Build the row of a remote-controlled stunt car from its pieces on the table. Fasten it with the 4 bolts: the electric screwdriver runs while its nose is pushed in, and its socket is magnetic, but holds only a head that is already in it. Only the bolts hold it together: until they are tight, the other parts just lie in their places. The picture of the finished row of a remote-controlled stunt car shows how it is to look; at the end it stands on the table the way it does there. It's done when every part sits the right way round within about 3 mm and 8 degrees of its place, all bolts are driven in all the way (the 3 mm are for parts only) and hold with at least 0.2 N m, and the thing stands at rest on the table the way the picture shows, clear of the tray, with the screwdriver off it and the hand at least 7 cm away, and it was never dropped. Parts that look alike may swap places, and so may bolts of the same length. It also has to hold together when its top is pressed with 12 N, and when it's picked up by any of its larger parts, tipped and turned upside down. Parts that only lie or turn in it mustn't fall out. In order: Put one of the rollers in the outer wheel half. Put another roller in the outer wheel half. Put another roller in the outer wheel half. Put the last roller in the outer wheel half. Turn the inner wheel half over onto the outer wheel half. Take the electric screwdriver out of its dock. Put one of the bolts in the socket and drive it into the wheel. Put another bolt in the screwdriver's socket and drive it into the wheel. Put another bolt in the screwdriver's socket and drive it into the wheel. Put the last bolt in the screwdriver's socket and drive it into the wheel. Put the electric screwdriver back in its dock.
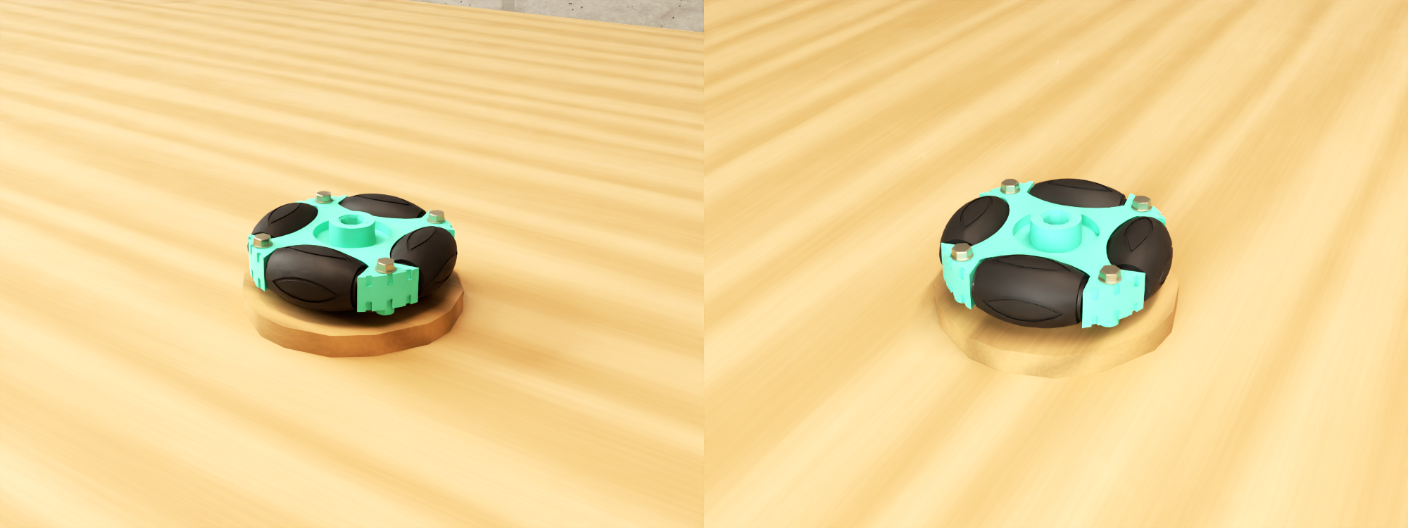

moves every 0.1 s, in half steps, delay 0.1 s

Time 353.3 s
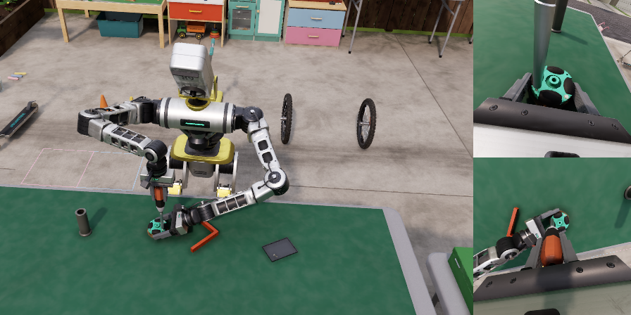C538 R445771531501600500400501509031e382716567 L437816537410544497497501600078e550763552

hold
hold
hold
hold
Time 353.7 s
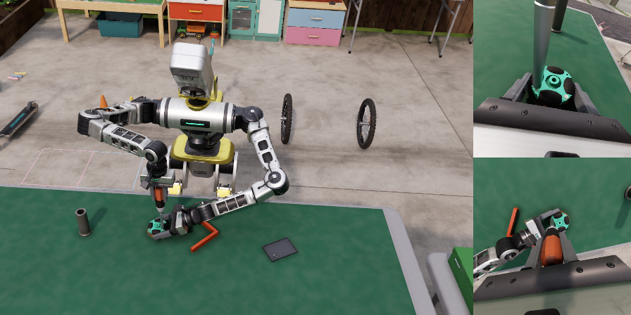C538 R445771531500600500400500509031e382716567 L437816537410544497497501600078e550763552

hold
hold
hold
hold
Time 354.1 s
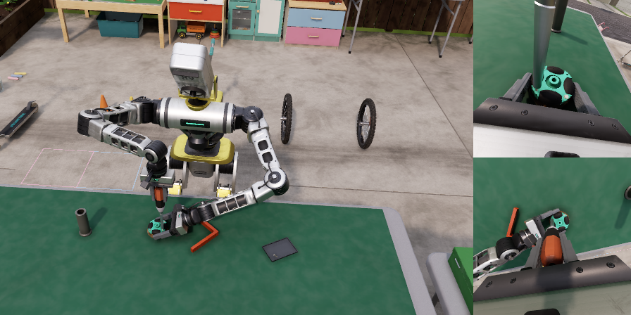C538 R445771531500600500400500509031e382716567 L437816537410544497497501600078e550763552

hold
hold
hold
hold
